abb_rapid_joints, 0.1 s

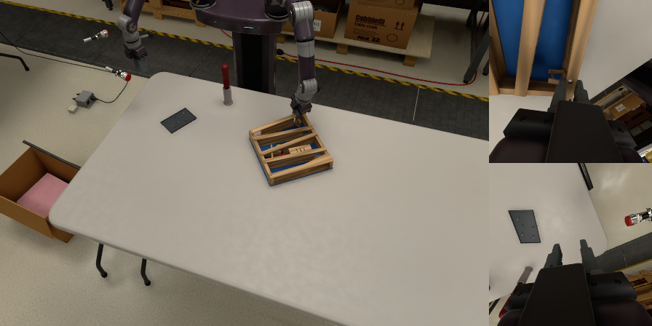R joints 22 21 50 65 0 44 0, 462 -350 227, 0 0 -100, -37 -93 0, 38. L joints 31 65 12 78 5 41 -82, 404 378 74, -21 -19 -96, -70 -66 28, 19. Torso joints 790. Base. Camera 1702 611 1372, -58 -23 -78, -31 95 -4
T_ROB_R: MoveAbsJ [22.0,20.9,50.0,64.8,0.1,44.3,-0.2], vmax, fine, tool0;
T_ROB_R: g_MoveTo 37.7;
T_ROB_L: MoveAbsJ [30.7,65.3,12.2,77.5,4.8,41.1,-81.5], vmax, fine, tool0;
T_ROB_L: g_MoveTo 18.7;
Set_torso [789.9];
Set_base [0.0,0.0,0.0];

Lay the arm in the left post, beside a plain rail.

T_ROB_L: MoveAbsJ [30.7,65.6,12.2,77.3,4.8,41.0,-81.6], vmax, fine, tool0;
T_ROB_L: g_MoveTo 0.0;
